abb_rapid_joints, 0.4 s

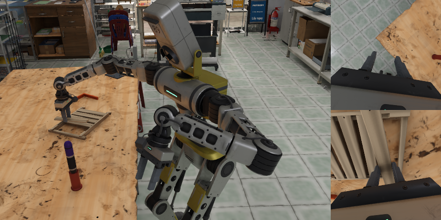R joints 85 76 -106 56 -79 72 24, 388 -625 835, 0 0 -100, 72 70 0, 33. L joints 90 72 -69 126 81 -94 57, 418 289 1046, 41 4 -91, 9 -100 0, 52. Torso joints 389. Base. Camera 759 916 1664, -49 -73 -47, -82 57 -2
T_ROB_R: MoveAbsJ [85.2,75.8,-106.5,55.9,-78.7,72.3,24.3], vmax, fine, tool0;
T_ROB_R: g_MoveTo 32.9;
T_ROB_L: MoveAbsJ [89.6,71.5,-68.8,125.9,80.8,-94.1,57.0], vmax, fine, tool0;
T_ROB_L: g_MoveTo 51.9;
Set_torso [388.9];
Set_base [0.0,0.0,0.0];

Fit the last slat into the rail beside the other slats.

T_ROB_R: MoveAbsJ [82.9,72.2,-109.0,48.2,-74.1,69.7,29.6], vmax, fine, tool0;
T_ROB_R: g_MoveTo 22.9;
T_ROB_L: MoveAbsJ [89.4,71.6,-68.9,126.1,80.5,-93.9,57.1], vmax, fine, tool0;
Set_torso [391.6];
Set_base [0.1,0.1,0.0];
